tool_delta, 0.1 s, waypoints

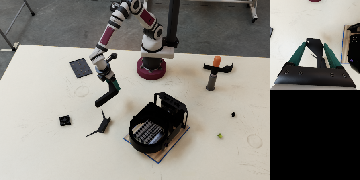R -115 1128 1084, 23 95 23, 72 0 -69, 64. Camera 1267, 0 73 68, 100 0 0

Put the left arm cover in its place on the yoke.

R520595473499502502490
